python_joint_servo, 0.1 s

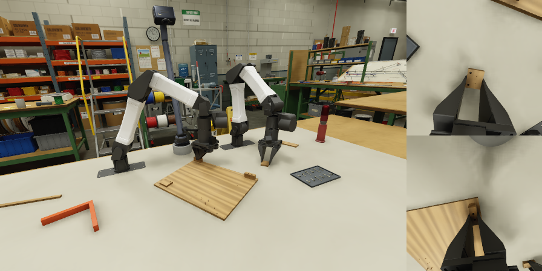R joints 68 26 94 60 90 37, 164 29 789, 0 0 -100, -51 86 0, 13. L joints -13 -7 139 45 81 112, 310 290 773, 9 -14 -99, -82 -58 1, 31. Camera 891 -222 1161, -88 34 -33, 38 93 -5
right.servo_j([1.188, 0.453, 1.633, 1.053, 1.575, 0.651])
right.gripper.move(0.013)
left.servo_j([-0.233, -0.117, 2.422, 0.782, 1.410, 1.960])
left.gripper.move(0.031)

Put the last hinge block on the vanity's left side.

right.servo_j([1.188, 0.455, 1.633, 1.061, 1.574, 0.648])
right.gripper.move(0.003)
left.gripper.move(0.026)
